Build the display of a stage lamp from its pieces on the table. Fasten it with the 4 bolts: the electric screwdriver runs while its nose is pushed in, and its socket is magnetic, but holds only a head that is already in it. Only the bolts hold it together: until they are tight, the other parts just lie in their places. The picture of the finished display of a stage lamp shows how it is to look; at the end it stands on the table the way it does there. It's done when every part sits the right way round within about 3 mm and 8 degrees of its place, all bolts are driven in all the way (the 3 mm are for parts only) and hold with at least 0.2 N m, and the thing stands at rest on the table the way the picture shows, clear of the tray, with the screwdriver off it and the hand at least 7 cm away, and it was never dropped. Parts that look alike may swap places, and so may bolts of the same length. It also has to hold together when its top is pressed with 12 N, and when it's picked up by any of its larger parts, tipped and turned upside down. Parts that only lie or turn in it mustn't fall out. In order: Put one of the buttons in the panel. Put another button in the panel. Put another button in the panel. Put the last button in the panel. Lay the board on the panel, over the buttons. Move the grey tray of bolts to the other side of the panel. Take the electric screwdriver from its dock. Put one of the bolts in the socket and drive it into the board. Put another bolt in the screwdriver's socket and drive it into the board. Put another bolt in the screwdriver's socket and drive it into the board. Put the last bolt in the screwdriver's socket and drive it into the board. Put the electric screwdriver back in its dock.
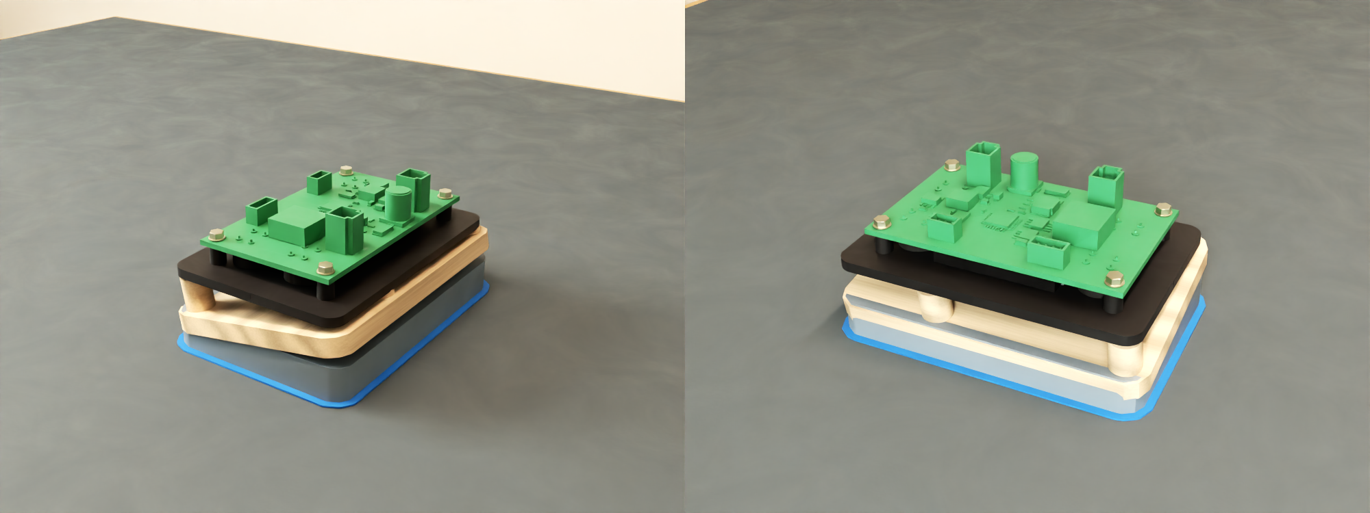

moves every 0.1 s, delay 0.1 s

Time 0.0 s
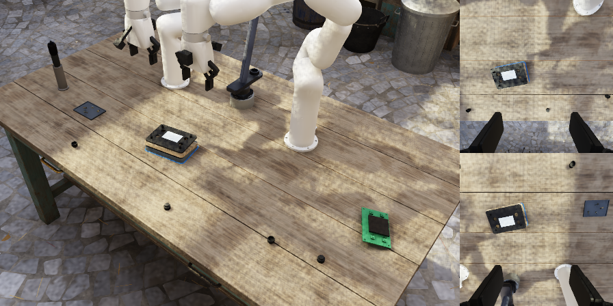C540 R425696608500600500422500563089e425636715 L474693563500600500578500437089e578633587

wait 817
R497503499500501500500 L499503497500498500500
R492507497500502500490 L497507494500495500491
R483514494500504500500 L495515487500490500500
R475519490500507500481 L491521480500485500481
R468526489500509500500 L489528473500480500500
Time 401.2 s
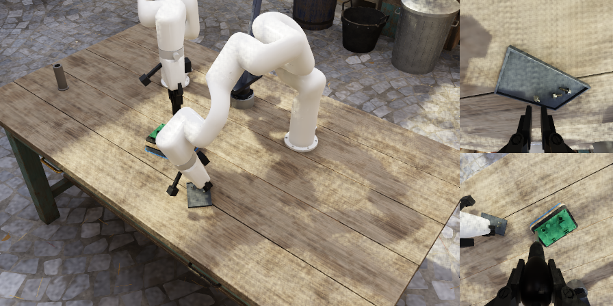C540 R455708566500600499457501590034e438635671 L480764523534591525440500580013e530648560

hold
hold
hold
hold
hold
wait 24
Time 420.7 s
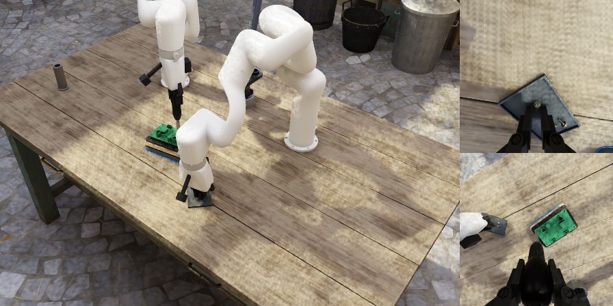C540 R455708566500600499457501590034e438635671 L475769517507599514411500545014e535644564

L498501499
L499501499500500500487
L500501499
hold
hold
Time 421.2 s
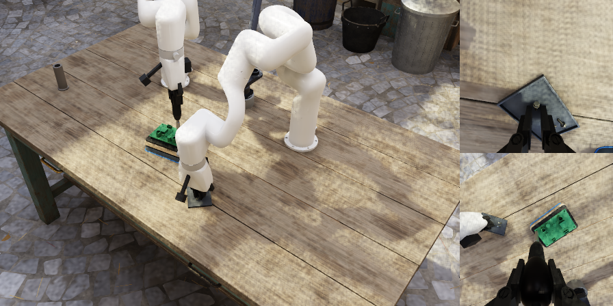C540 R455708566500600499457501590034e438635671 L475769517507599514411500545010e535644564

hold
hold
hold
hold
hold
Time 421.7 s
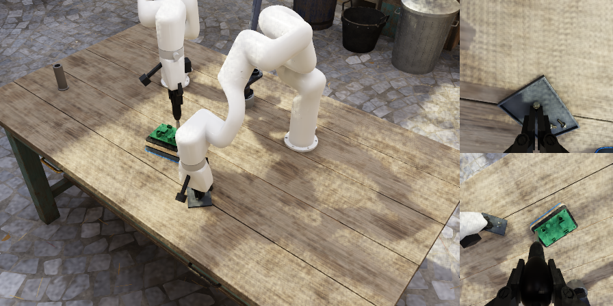C540 R455708566500600499457501590034e438635671 L475769517507599514411500545003e535644563

hold
hold
hold
hold
hold
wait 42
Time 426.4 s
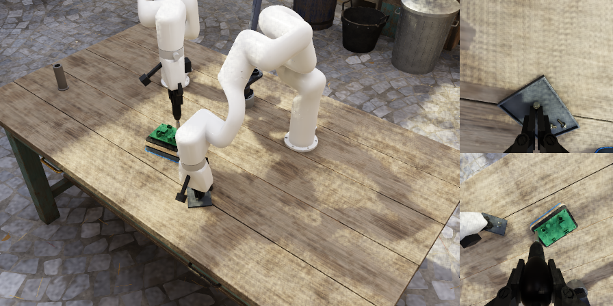C540 R455708566500600499457501590034e438635671 L475769517507599514411500545003e535644563

hold
hold
hold
hold
hold
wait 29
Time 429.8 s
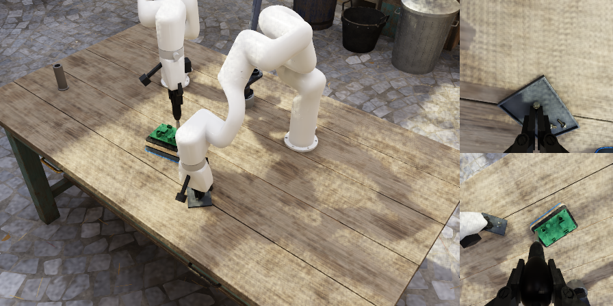C540 R455708566500600499457501590034e438635671 L475769517507599514411500545003e535644563

hold
R500500500
R500501500
R500502500
R500504500
R500504500
R500504500
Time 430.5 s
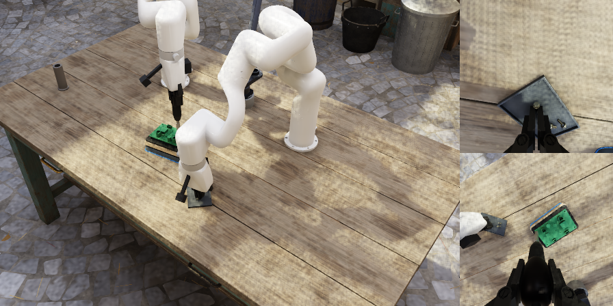C540 R455709565500600499457501590034e438635671 L475769517507599514411500545003e535644563

hold
R500501500
hold
R500499500
hold
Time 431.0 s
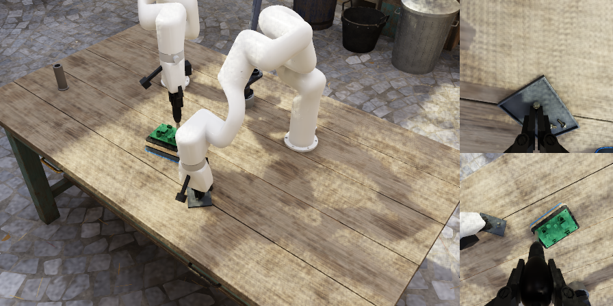C540 R455710565500600499457501590034e438635671 L475769517507599514411500545003e535644563

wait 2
R500500500
R500503500
R500506500
R500507500
R500506500
R500507500
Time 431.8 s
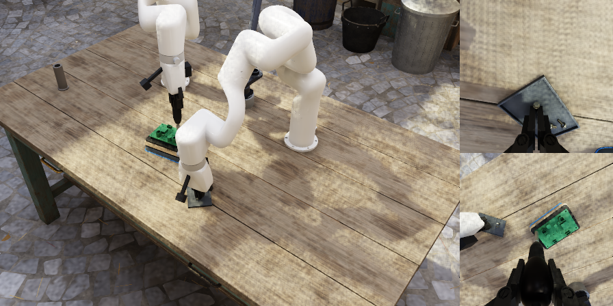C540 R455712565500600500457500590034e438636670 L475769517507599514411500545003e535644563

hold
R500506500
hold
R500507501
hold
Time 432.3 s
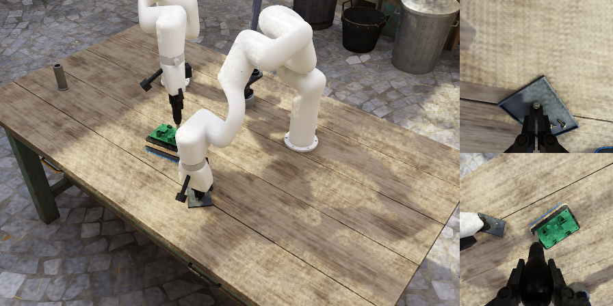C540 R455712565500600500457500590034e438636670 L475769517507599514411500545003e535644563

R500507500
hold
hold
R500507501
hold
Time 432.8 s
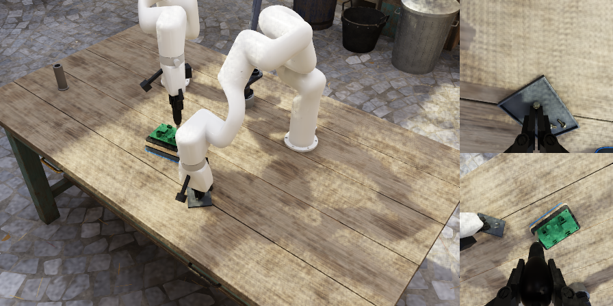C540 R455713565500600500457500590034e438636669 L475769517507599514411500545003e535644563

hold
hold
R500507500
hold
R500508501
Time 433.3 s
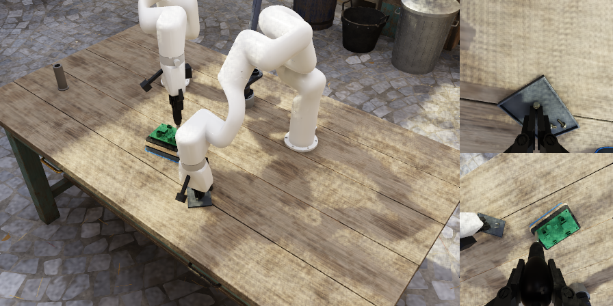C540 R455713565500600500457500590034e438636670 L475769517507599514411500545003e535644563

hold
hold
hold
hold
hold
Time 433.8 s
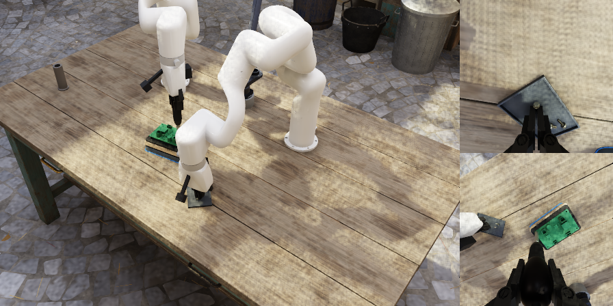C540 R455713565500600500457500590034e438636670 L475769517507599514411500545003e535644563

hold
hold
R500508500
hold
hold
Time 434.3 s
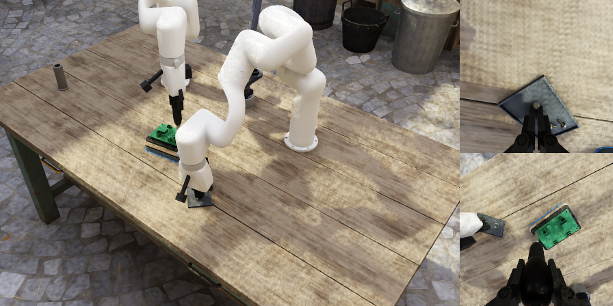C540 R455713565500600500457500590034e438636670 L475769517507599514411500545003e535644563

hold
hold
hold
hold
hold
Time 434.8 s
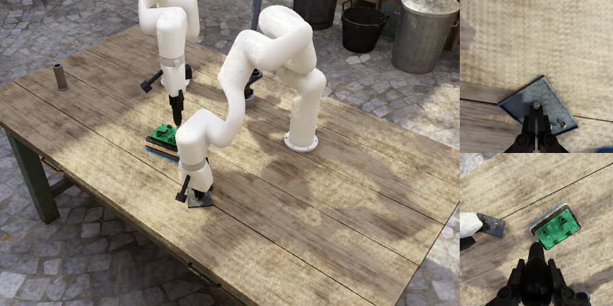C540 R455714565500600500457500590034e438636669 L475769517507599514411500545003e535644563

R499507501
hold
R500508501
hold
hold
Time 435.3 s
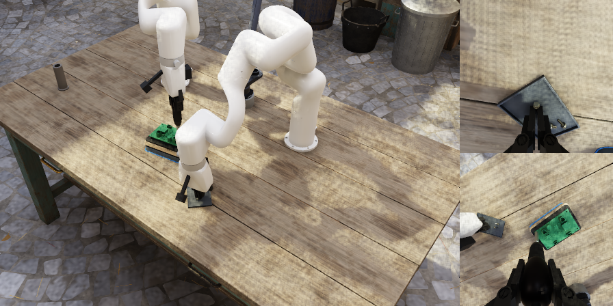C540 R455714565500600500457500590034e438636670 L475769517507599514411500545003e535644563

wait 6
R500508501
hold
hold
hold
hold
hold
Re495500500
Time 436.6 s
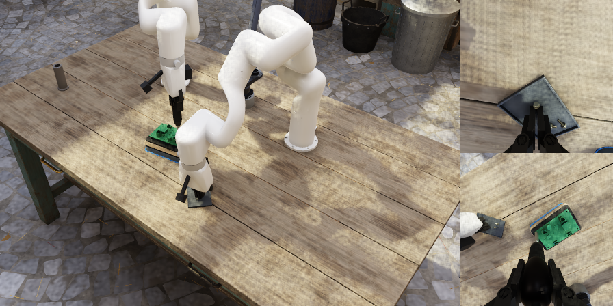C540 R455714565500600500457500590034e438636669 L475769517507599514411500545003e535644563

hold
hold
hold
hold
hold
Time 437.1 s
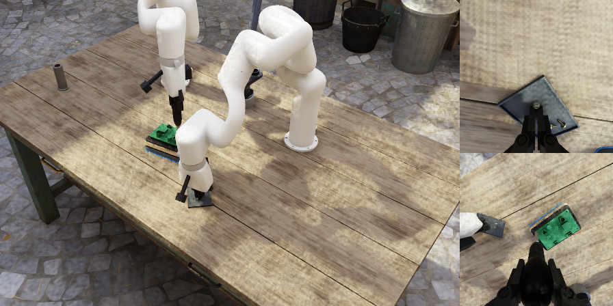C540 R455714565500600500457500590034e437636669 L475769517507599514411500545003e535644563

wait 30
R500508501
R500505501 L500498500
R500501501 L500494500
R501491500 L500487500
R502482499 L500481500500501500500
R508470495 L499478503502504503500
R516461490 L498479507504509506500
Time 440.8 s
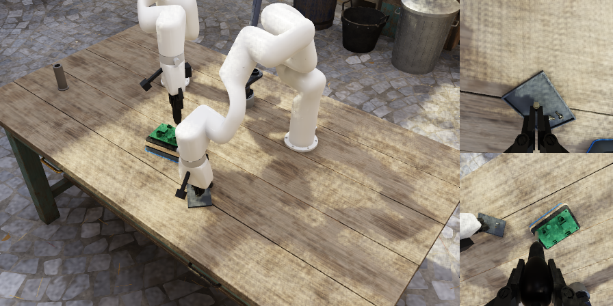C540 R455711565500600499457501590034e437636670 L475764517506599514411499546003e537642565

R521464488 L499483512506514510500
R523468485 L498488516508519514500
R520475486 L498492517509522517500
R516484490 L498494518508524519500
R508491494 L498494519507524521500
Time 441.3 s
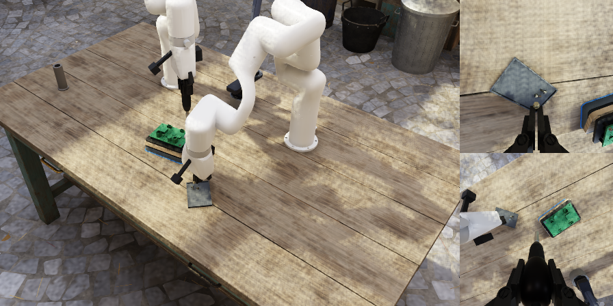C540 R466694559500600499457501590034e438639662 L474756524492597525430477567003e544638568

L498494519506523522500
L497494520505523523500
L497494520503523524500
L498494519502522525500
L498494519501521526500
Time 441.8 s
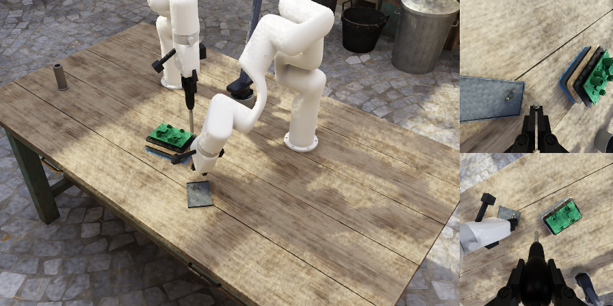C540 R468692558500600499457501590034e438640660 L472753534469586541478452585003e549636570

L499494519500519526500
L499493520499519527500
L499493519498518528500
L498494519497517528500
L498494519496516529500
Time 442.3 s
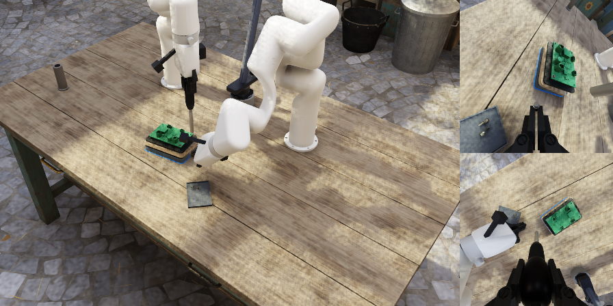C540 R468692558500600499457501590034e438640660 L471749544449567554532457584003e552636571

L499494519495515530500
L499494518495512528500
L499495516496509525500
L499496511497506518500
L500497508498504512500
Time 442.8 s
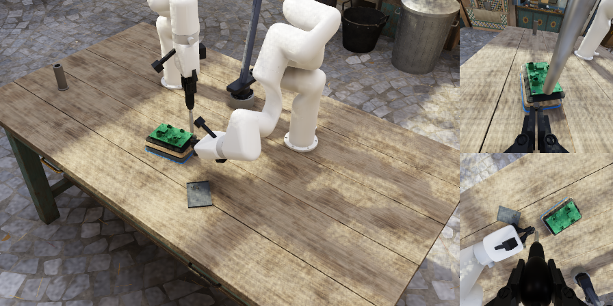C540 R468692558500600499457501590034e438640660 L470746553435544563566490575003e552637567

L499497504498503507500
hold
hold
hold
hold
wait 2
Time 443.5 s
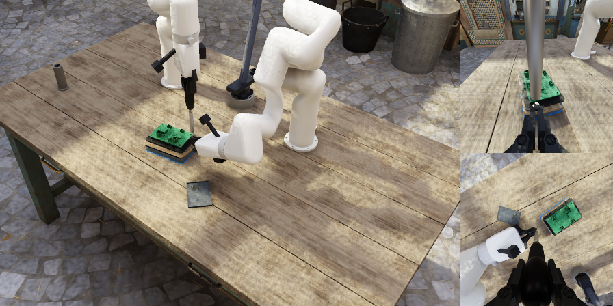C540 R468692558500600499457501590034e438640660 L470745555433538564569500572003e552637566

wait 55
L500498500
L500495500
L500492500
L500490500
L500491500
L500493500
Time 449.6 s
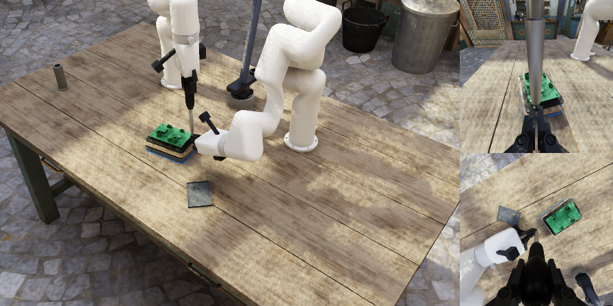C540 R468692558500600499457501590034e438640660 L470742556433538564569500572003e553636568

L500496500
L500496499
hold
hold
L499499500
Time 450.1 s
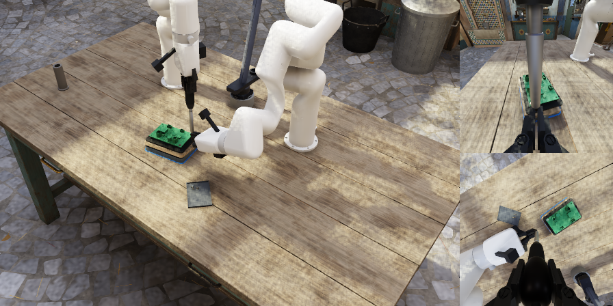C540 R468691558500600499457501590034e438640660 L470740555433538564569500572003e554635570

hold
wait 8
L500500500
L500501500
L500501499
L499500498
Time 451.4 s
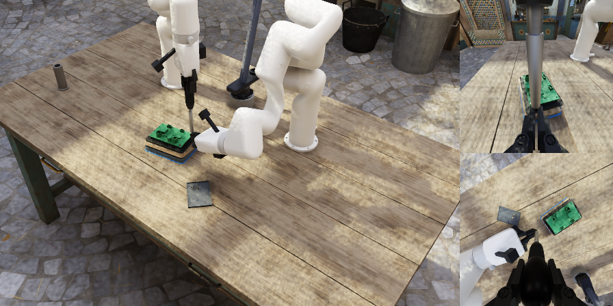C540 R467691558500600499457501590034e438640660 L470740556433538564570500572003e554636570

hold
L499500499
L499499500
L501498501
R501499500500506500500
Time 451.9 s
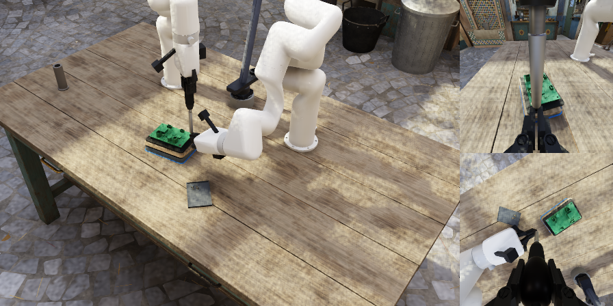C540 R467691558499600499457501590034e438640660 L469740555433538564570500572003e553636569

R501500500500514500500
R500501500500518500500
R499501500500520499500
R500501500500520500500 L500499500
R500501500500519500500
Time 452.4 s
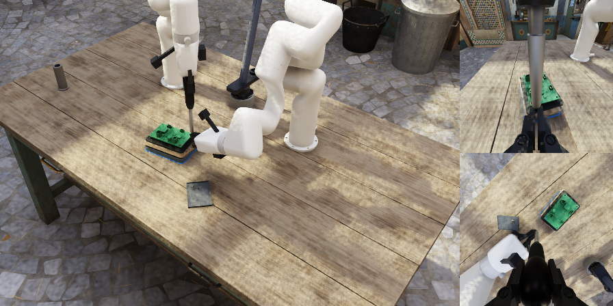C540 R467691558500600499483501599034e439640660 L470740555433538564570500572003e554636570

R500501500500510500500
R499501500500499500500
R500501501500495500500
hold
hold
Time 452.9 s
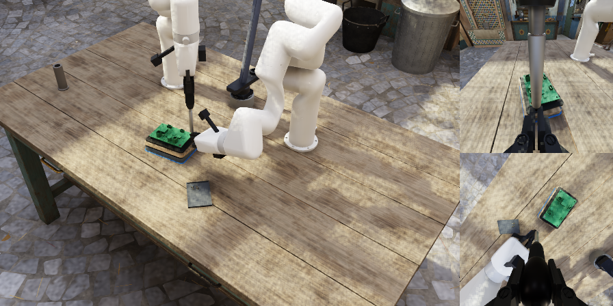C540 R468691558499600499492501600034e439640660 L470740555433538564569500572003e554636570

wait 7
R500501500500502500500
R500501500500509500500
R500501500500516500500
R500501500500519500500
R500501500500520500500
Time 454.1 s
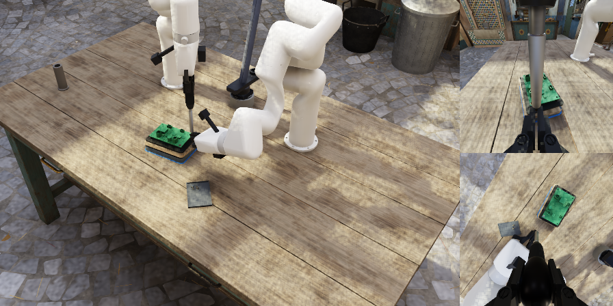C540 R468691558499600499504501600034e439640660 L470740555433538564570500572003e554636570

R500501500500520500500
R500501500500520500500
R500498500500520500500
R500499500500516500500
R499499500500505499500
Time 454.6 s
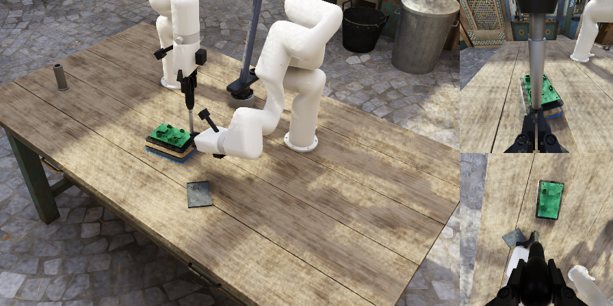C540 R468692558499600499540502592034e440640661 L470740555433538564570500572003e554636570

R500499500501496500500
hold
hold
hold
hold
hold
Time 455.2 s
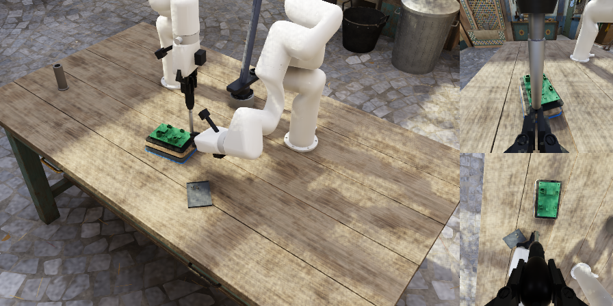C540 R467692558499600499541501591034e440640660 L470740555433538564570500572003e554636570

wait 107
L500500500500500500514
L500500500500500500507
hold
hold
hold
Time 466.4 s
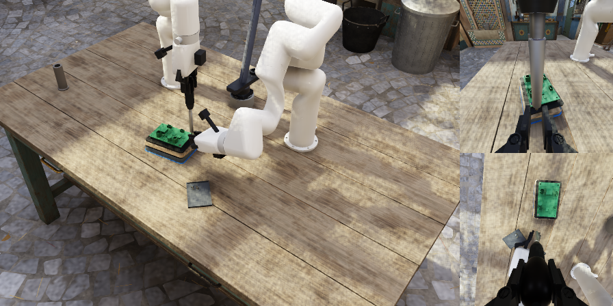C540 R467692558499600500541501591034e440640660 L470740555433538564569500572015e554636570

R499498502500499500500 L502502498
R497497504500498500500 L504504496501499499500
R493497508499495500500 L506505492502498496500
R490499513500491500500 L506505490504496491500
R484502519500487500500 L505503488506493485500
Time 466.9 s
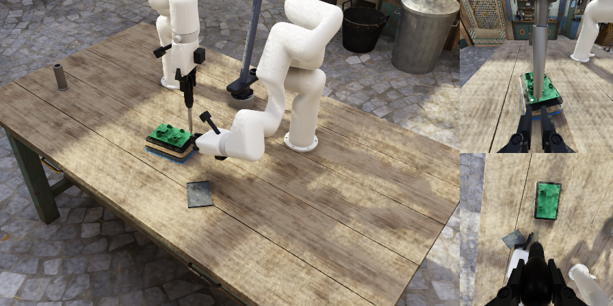C540 R466691560499600499538501593034e439639662 L471741554433538564569498573013e554636569

R481504524500484500500 L504500488508490479500
R478506527500483500500 L502497489510487475500
R478507528500482500500 L501496490510485474500
R477508528500482500500 L500496491510484474500
R477507529500482500500 L500496489510482473500
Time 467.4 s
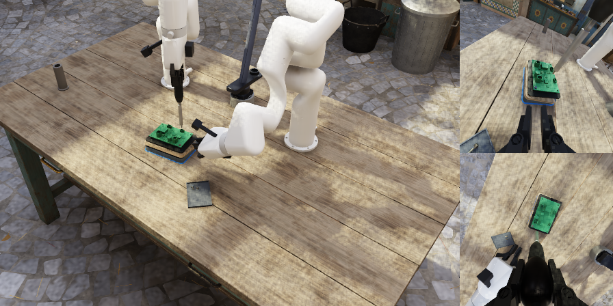C540 R456694572499600499510501600034e439634678 L473741548438552559546463581013e555634574

R477506529500481500500 L501498489510481473500
R477507529501481500500 L500498489508481475500
R477507528500482500500 L501502489508479475500
R478508527500483501500 L500503489507478476500
R482508523500485501500 L500505490507477477500
